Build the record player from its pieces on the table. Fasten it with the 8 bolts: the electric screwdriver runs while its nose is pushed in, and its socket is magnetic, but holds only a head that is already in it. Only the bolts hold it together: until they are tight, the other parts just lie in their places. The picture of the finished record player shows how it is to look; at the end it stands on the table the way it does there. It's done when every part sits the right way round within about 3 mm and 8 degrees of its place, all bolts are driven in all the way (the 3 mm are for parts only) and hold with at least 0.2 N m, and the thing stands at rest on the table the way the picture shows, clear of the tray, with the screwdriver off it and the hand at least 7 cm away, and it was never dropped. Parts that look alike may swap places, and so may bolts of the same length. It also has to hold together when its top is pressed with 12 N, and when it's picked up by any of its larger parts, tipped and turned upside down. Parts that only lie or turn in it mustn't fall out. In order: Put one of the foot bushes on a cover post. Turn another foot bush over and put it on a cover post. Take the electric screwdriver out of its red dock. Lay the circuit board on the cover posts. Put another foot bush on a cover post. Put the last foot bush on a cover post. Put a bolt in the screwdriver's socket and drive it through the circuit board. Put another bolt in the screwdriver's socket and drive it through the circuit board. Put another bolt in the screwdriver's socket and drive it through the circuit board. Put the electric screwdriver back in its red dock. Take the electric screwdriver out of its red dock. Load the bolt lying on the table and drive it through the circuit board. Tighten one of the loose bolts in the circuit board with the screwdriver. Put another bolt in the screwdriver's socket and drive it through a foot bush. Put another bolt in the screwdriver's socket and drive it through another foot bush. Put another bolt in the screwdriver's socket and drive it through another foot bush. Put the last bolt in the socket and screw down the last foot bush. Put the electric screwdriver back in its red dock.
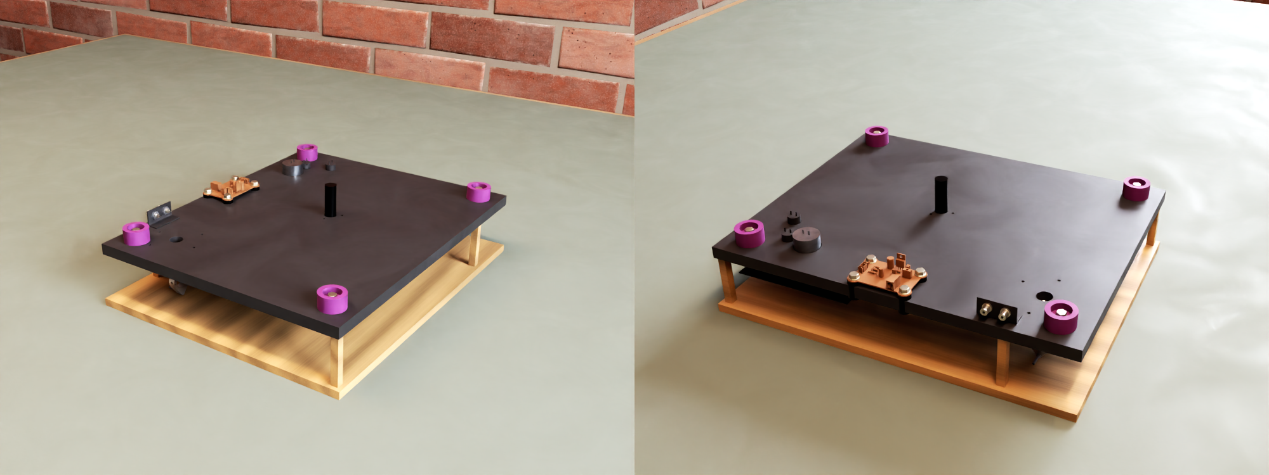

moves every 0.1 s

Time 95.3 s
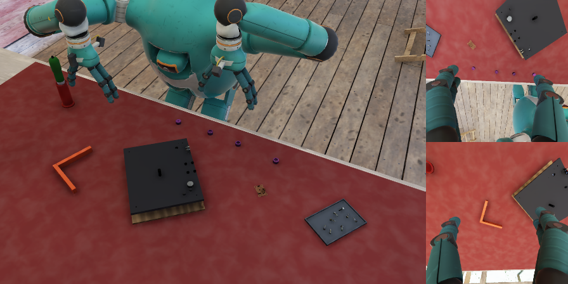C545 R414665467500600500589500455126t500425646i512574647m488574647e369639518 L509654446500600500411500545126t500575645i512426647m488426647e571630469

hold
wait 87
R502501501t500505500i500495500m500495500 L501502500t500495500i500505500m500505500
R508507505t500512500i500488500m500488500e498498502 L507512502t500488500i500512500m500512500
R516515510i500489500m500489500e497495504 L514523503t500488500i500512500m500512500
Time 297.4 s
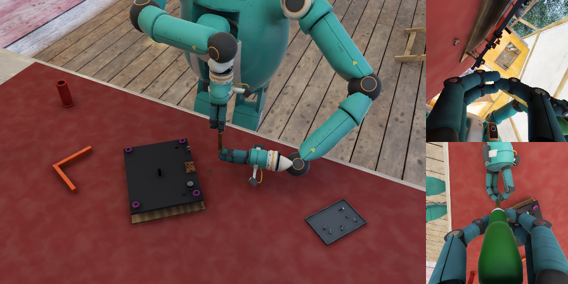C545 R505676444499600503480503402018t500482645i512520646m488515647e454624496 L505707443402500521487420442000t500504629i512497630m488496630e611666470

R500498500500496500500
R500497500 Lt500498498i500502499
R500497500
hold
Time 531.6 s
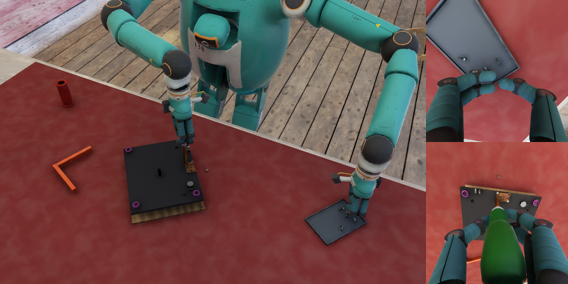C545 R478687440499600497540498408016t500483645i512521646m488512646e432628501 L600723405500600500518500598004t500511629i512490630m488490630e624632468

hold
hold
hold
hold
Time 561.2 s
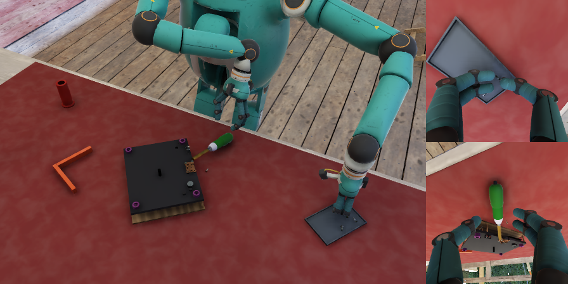C545 R513706478475592470575499434055t500463646i512536647m488536647e455635497 L592724406500600501531500595008t500513629i512488631m488488631e623634466

R501516502
R498509498500499500500
R498504498
hold
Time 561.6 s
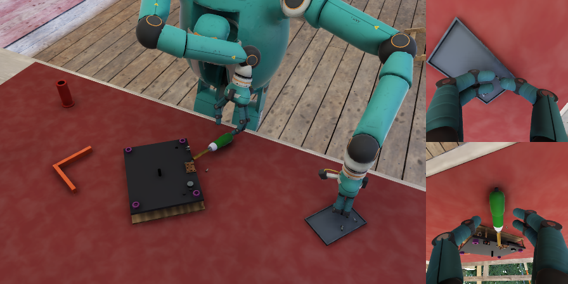C545 R513711478474591469577500436055t500463646i512536647m488536647e456638498 L591723406500600500531500595008t500513629i512488631m488488631e623634466

hold
hold
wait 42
R499503499
R498509497500501500500
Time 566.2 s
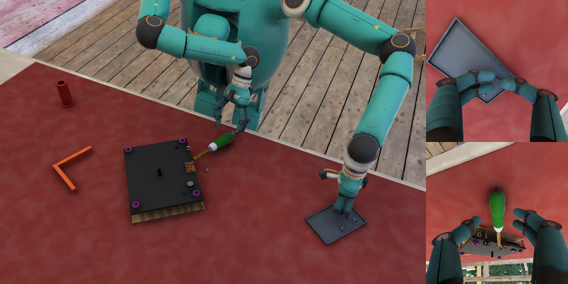C545 R513712477474591469576500435055t500463646i512536647m488536647e456638498 L592723406500600500531500595008t500513629i512488631m488488631e623634466

R497513495
R497515495
R497515495e501504501
R497514496
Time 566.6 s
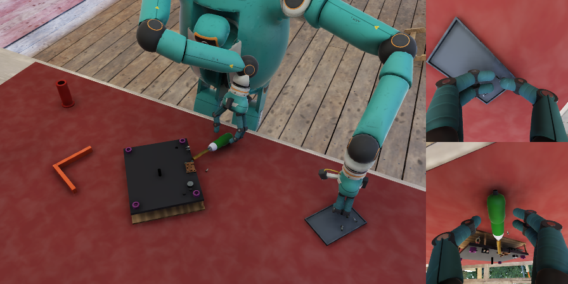C545 R511719475473591469576500435055t500463646i512536647m488536647e456641498 L591723406500600500531500595008t500513629i512488631m488488631e623634466

R496514495
R496515495
R497511496
R499505498
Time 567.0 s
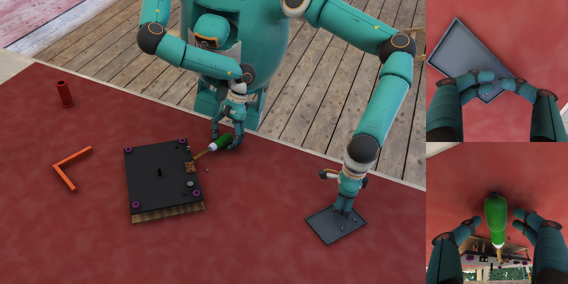C545 R510724473473591469576500435055t500463646i512536647m488536647e456643499 L591724406500600501531499595008t500513629i512488631m488488631e623634466

hold
hold
Rt500505500i500495500m500495500
hold
Rt500505500i500495500m500495500
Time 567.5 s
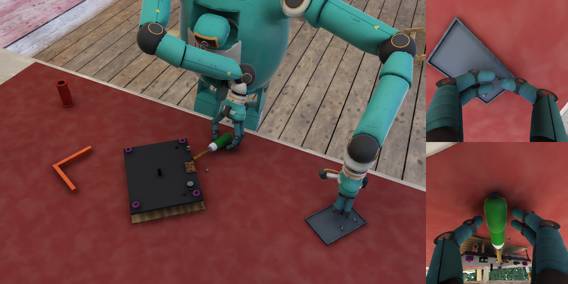C545 R510724473474591469576500435048t500467646i512532647m488532647e456644499 L591724406500600501531500595008t500513629i512488631m488488631e623634466

Rt500505500i500495500m500494500
Rt500505500i500494500m500494500
Rt500505500i500494500m500494500
Rt500505500i500494500m500494500
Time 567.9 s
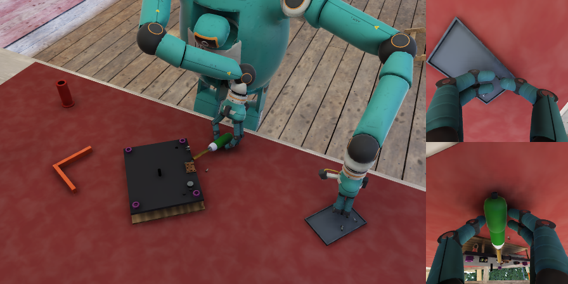C545 R510724473474591469576500435036t500473646i512526647m488526647e456643499 L591724406500600501531500595008t500513629i512488631m488488631e623634466

Rt500505500i500494500m500494500
Rt500505500i500494500m500494500
Rt500505500i500499500m500494500
Rt500505498i500496498m500495498
Rt500515495i500488496m500489496
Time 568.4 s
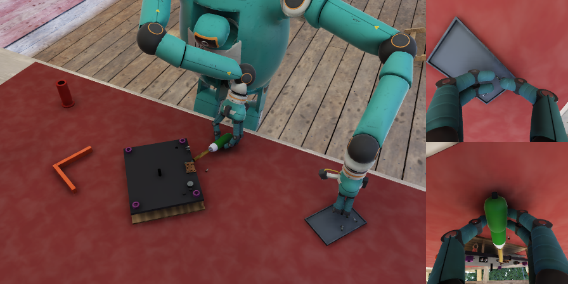C545 R510724473474591469576500435029t500476646i512523647m488522648e456643499 L592724406500600501531500595008t500513629i512488631m488488631e623634466

Rt500523490i500481493m500482493
Rt500524489i500481493m500481492
Rt500524489i500480493m500480492
Rt500523490i500481493m500479492
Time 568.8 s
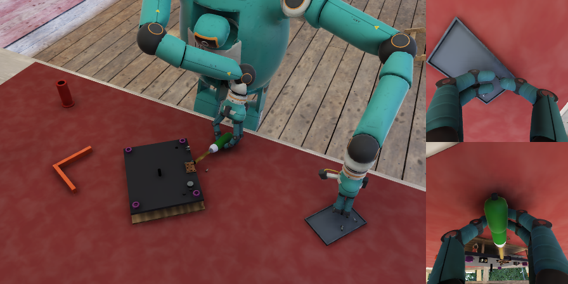C545 R510724473474591469576500435025t500479645i512521646m488521647e456644499 L592724406500600501531500595008t500513629i512488631m488488631e623634466

R499499500500501500500
hold
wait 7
R500498500
R500492500
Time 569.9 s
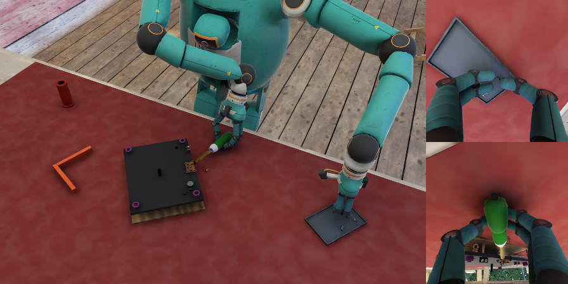C545 R510724473474591470576500435025t500479645i512521646m488521647e456643499 L592724406500600500531500595008t500513629i512488631m488488631e623634466

R500487500
R500484500
R501483500
R501483500
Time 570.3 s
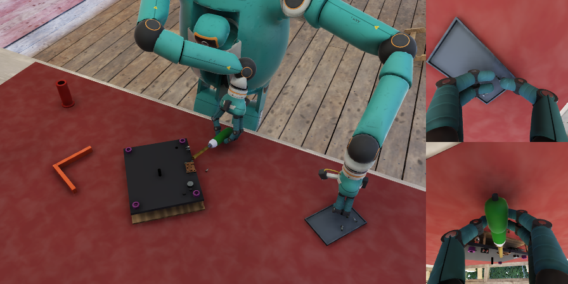C545 R510717473473591470575500434025t500479645i512521646m488521647e455640498 L591724406500600501531500595008t500513629i512488631m488488631e623634466

R500484500
R500484500
R501484499
R501484500
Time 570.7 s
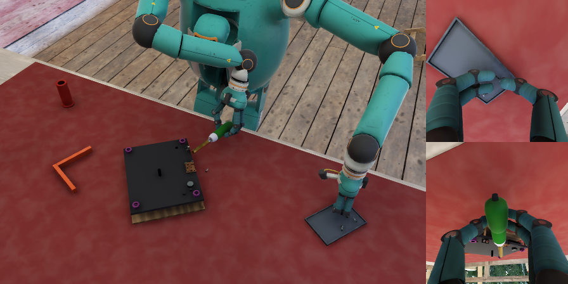C545 R510711473474592470575500434025t500479645i512521646m488521647e454636498 L591724406500600501531500595008t500513629i512488631m488488631e623634466

R500485501
R500491501
hold
hold
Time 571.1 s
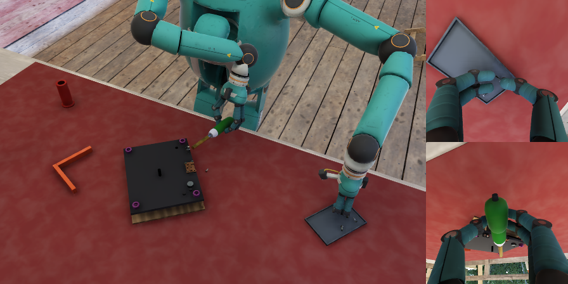C545 R510707473474592470575500434025t500479645i512521646m488521647e453634497 L591724406500600501531499595008t500513629i512488631m488488631e623634466

hold
hold
hold
hold
hold
hold
hold
hold
hold
hold
hold
hold
hold
hold
hold
Rt500522491i500481494m500478491
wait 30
R500498500
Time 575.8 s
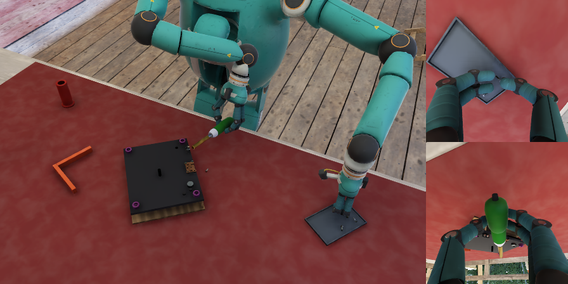C545 R510707473473592470575500434025t500479645i512521646m488521647e453634497 L591724406500600501531500595008t500513629i512488631m488488631e623634466

R500494500
R500490500
R500484500
R500479500e499485498
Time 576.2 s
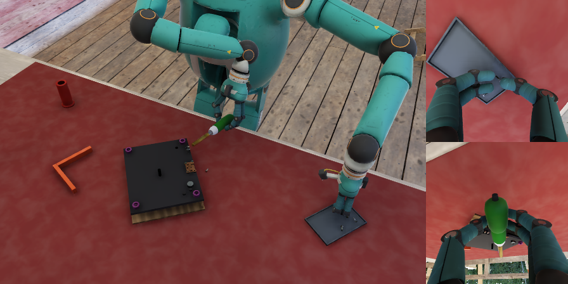C545 R510703473474592470576500434025t500479645i512521646m488521647e453632497 L591724406500600501531499595008t500513629i512488631m488488631e623634466

R501474500
R498471501500499501500
R485472505504497503500
R471475510509494506500
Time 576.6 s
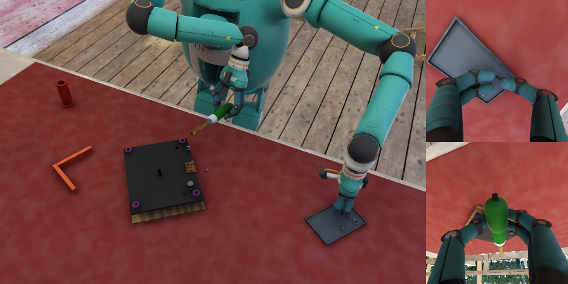C545 R507691474473592471577503436025t500479645i512521646m488521647e450625497 L592724406500600500531500595008t500513629i512488631m488488631e623634466

R461480514513492508500e473473505
R457484515515491508500e471470507
R455486515515491508500
R453488516516490508500e470477512
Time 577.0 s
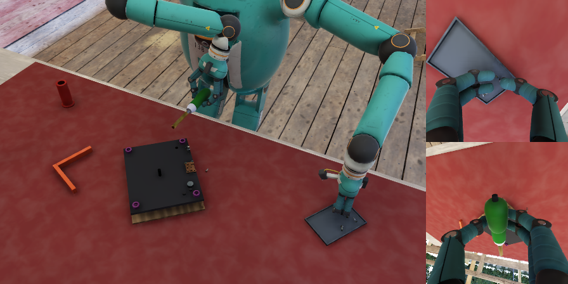C545 R489683481465593487583524450025t500479645i512520646m488521647e437615500 L592724406500600501531499595008t500513629i512488631m488488631e623634466

R453487517516490507500e471473514
R453486519516491507500
R454488519517491506500e474481516
R455488517517491506500m500477490e477477518
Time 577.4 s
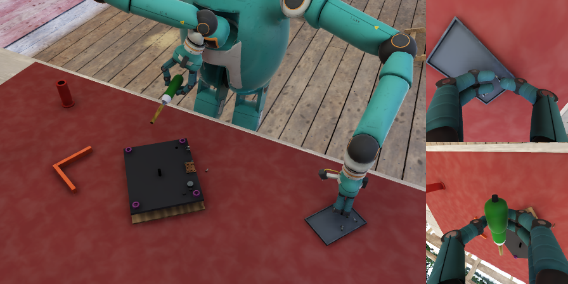C545 R468678490457590504586542471025t500479645i512520646m488521647e424605507 L592724406500600501531499595008t500513629i512488631m488488631e623634466

R455488517517491505500e477481519
R454488518517491505500e479480520
R454488516517492504500e481480521
R455487514517492504500e485479521
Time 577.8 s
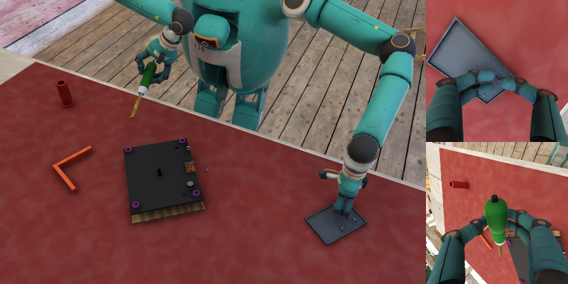C545 R447673498450584520585552496024t500479645i512520646m488521647e414596516 L591723406500600500531500595008t500513629i512488631m488488631e623634466

R455487515518492503500e489477520
R455487515518492503500e490478520
R455487516518492502500e491481519
R454486516518493502500e494480519 L500499499499500500500
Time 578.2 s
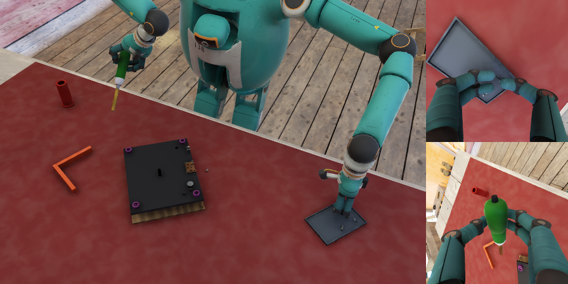C545 R427667505444575536583552521024t500479645i512520646m488521646e409587525 L592723406500600500531500595008t500513629i512488631m488488631e623633466

R455487516518493501500e493486518
R456485515518493501500
R455488517518494500500i500483494
R455490517518494500500e486502517
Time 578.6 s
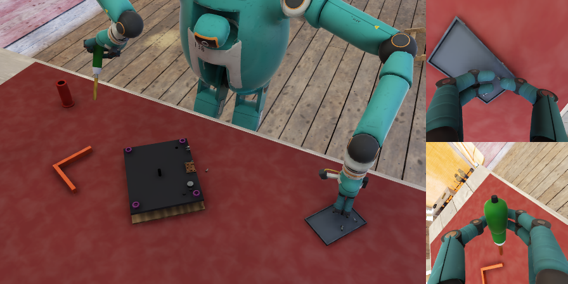C545 R407661513440562550580543542024t500479645i512520646m488521646e403584534 L592724406500600500531500595008t500513629i512488631m488488631e623634466

R455489516519494500500
R455488515519495500500
R454489515519495499500
R454488515519495499500e491502513 L500499500
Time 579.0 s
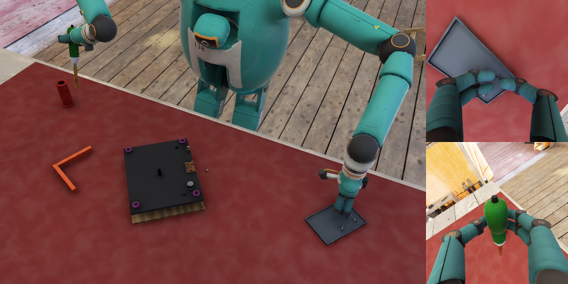C545 R386656521436547561576527559024t500479645i512520646m488521646e398586541 L592724406500600500531500595008t500513629i512488631m488488631e623634466

R454488516519496499500
R455490516518497498500e494502510
R462499514516498498500 L500500500
R472507511512498499500
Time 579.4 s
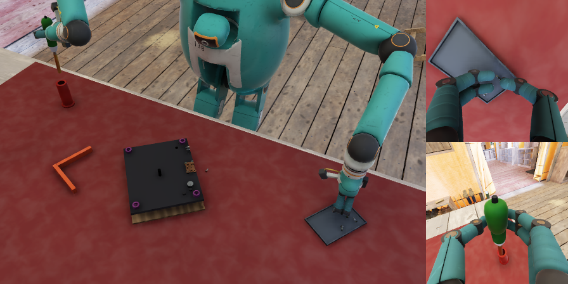C545 R367652528435532569575507566024t500479645i512519646m488520646e395587545 L591723406500600500531500595008t500513629i512488631m488488631e623633467

R486514505m500478491
R497515501501499500500
R501512500
R501508499
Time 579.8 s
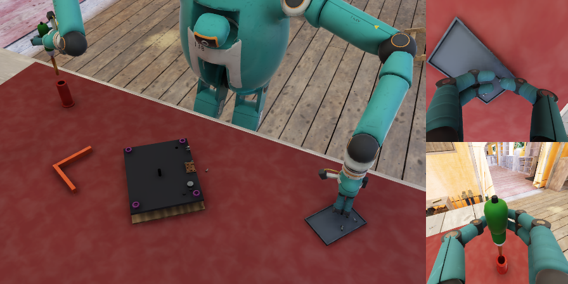C545 R363658530435528570574503567024t500479645i512519646m488520646e394591543 L591724406500600500531500595008t500513629i512488631m488488631e623634467

hold
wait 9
R500500500
hold
hold
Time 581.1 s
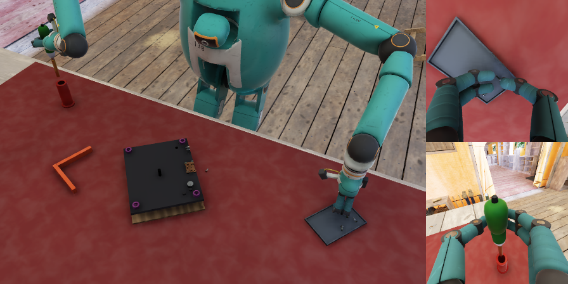C545 R363660530434528570574503568024t500479645i512519646m488520646e394592543 L591723406500600500531500595008t500513629i512488631m488488631e623633467

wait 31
R500501500500500499500
R500503501499500498500
R499505501498500498500
R499505501498500498500t500521492
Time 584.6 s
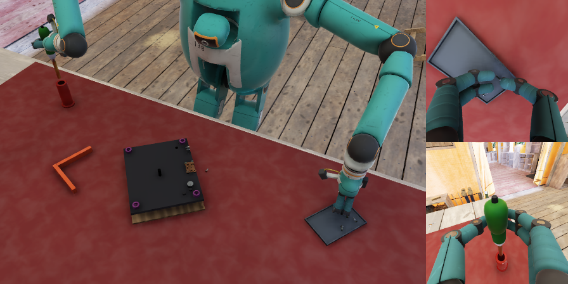C545 R363661530435531570574503568024t500479645i512519646m488520646e393592543 L591723406500600500531500595008t500513629i512488631m488488631e623633467

R499506501
R500508501
R500511500
R500514500t500522491
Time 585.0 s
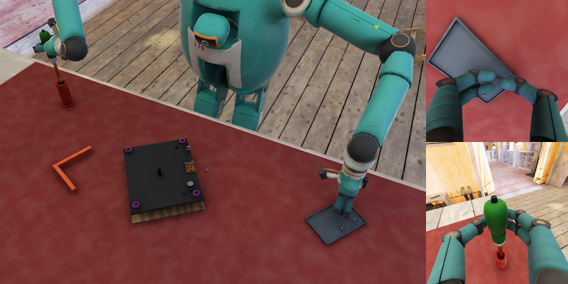C545 R363666530436532569574502567024t500478645i512519646m488520646e393594543 L592723406500600500531500595008t500513629i512488631m488488631e623633467

R501518500e501509490
R501522500
R501523499
R501523499
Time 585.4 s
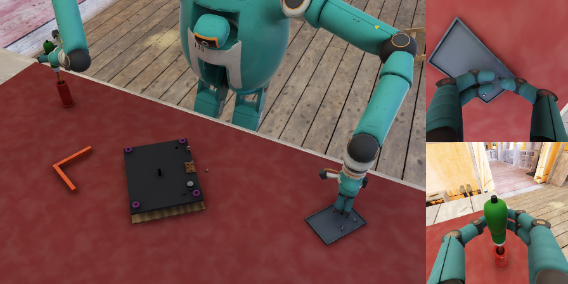C545 R363676530435532569574502567024t500478645i512519646m488520646e393600539 L591723406500600500531500595008t500513629i512488631m488488631e623633466

R501523500
R501520500
R500516499
R500513500
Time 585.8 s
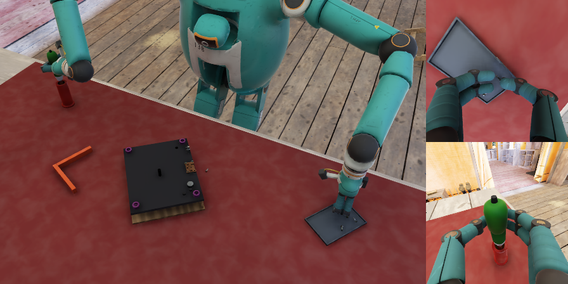C545 R363684530435532569574502567024t500478645i512519646m488520646e393606535 L591723406500600500531500595008t500513629i512488631m488488631e623633466

R501508500
R501503501
hold
hold
hold
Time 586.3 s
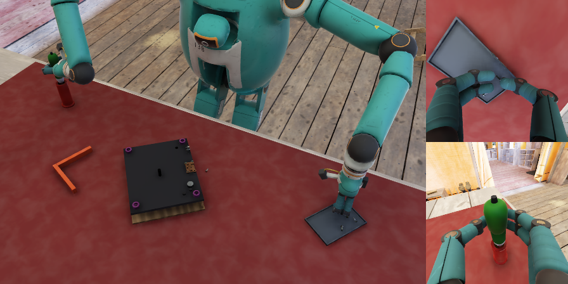C545 R363686530435532569574502568024t500478645i512519646m488520646e393608535 L591723406500600500531500595008t500513629i512488631m488488631e623633466

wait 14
R500500499
hold
R499501499
R499502500
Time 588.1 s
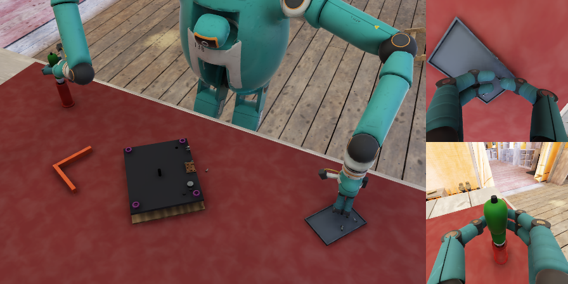C545 R363686530435532569574502567024t500478645i512519646m488520646e393608534 L591723406500600500531500595008t500513629i512488631m488488631e623633466

R500503500
R500503500
R500503500
R500502500
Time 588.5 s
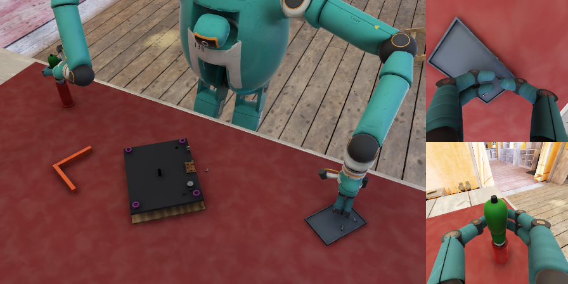C545 R363688530435532569574502567024t500478645i512519646m488520646e393610534 L591723406500600500531500595008t500513629i512488631m488488631e623633466

hold
hold
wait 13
R501502500
R501505500t500519493i500486495m500482493
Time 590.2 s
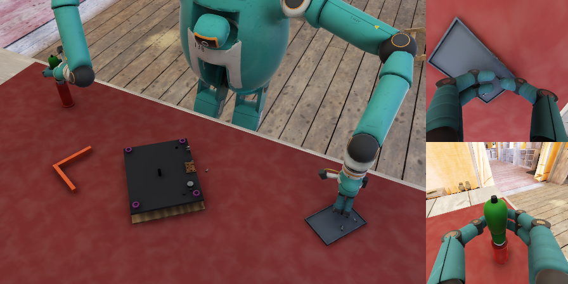C545 R363689530435532569574502567024t500478645i512519646m488520646e393610534 L591723406500600500531500595008t500513629i512488631m488488631e623633466

R501504499t500508497i500494498m500492497
R500501499t500499500i500501500m500501500
Rt500498500i500502500m500502500
Rt500497500i500503500m500503500
Rt500497500i500504500m500503500
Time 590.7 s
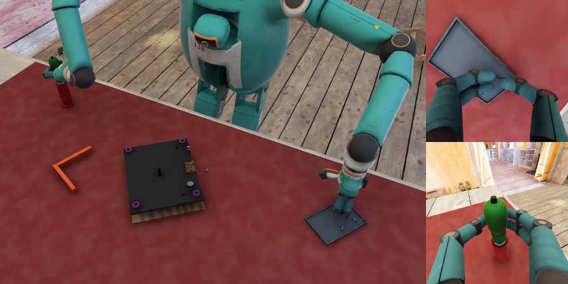C545 R363689530435532569574502568029t500476645i512521646m488523646e393611533 L592723406500600500531500595008t500513629i512488631m488488631e623633466

Rt500490500i500511500m500510500
Rt500482500i500519500m500518500
Rt500484500i500518500m500517500
hold
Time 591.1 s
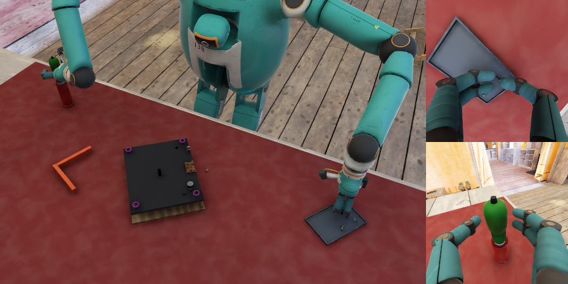C545 R363689530435532569574502568060t500460645i512537647m488538647e393611533 L592724406500600500531500595008t500513629i512488631m488488631e623633466

hold
hold
Rt500499500
R505497495
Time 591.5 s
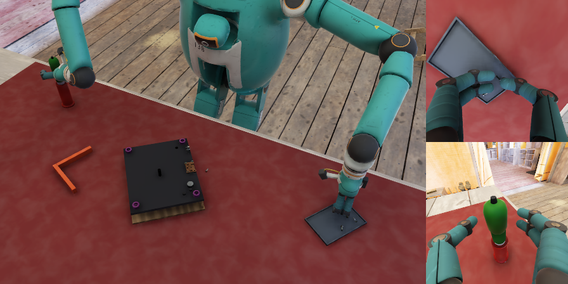C545 R363689529436532569574502567069t500456645i512543646m488542646e393611533 L591724406500600500531500595008t500513629i512488631m488488631e623633466

R512495488
R515493484e509496487
R515493483
R514492484
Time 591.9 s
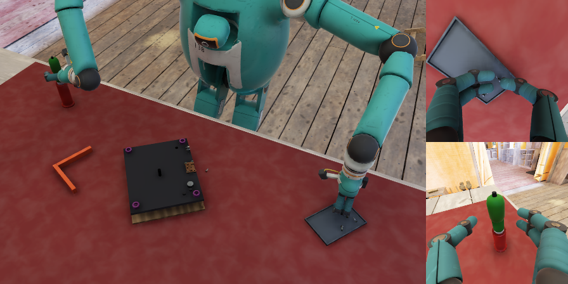C545 R370686523435532569574502568069t500456645i512543646m488542646e396610529 L592724406500600500531500595008t500513629i512488631m488488631e623633466

R514492484
R510495489
hold
hold
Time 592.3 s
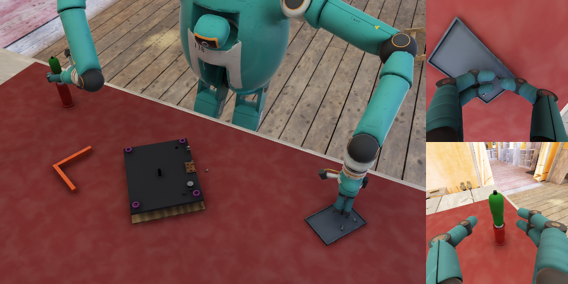C545 R373684519435532569574502568069t500456645i512543646m488542646e399609526 L592723406500600500531500595008t500513629i512488631m488488631e623633466

hold
hold
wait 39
R499497501497500498500t500505500i500495500m500495500
R496489503490501494500
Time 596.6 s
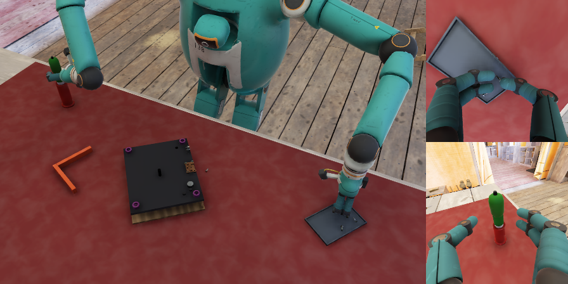C545 R373684519436536568574503567065t500458645i512541646m488541647e398608527 L592724406500600500531500595008t500513629i512488631m488488631e623633466

R494482506483502491500t500505500i500495500m500495500
R492478510477504487500t500502500i500498500m500498500
R491478511474505484500t500508499i500494499m500494499
R490481511473506483500t500514498i500490499m500490499e483477573
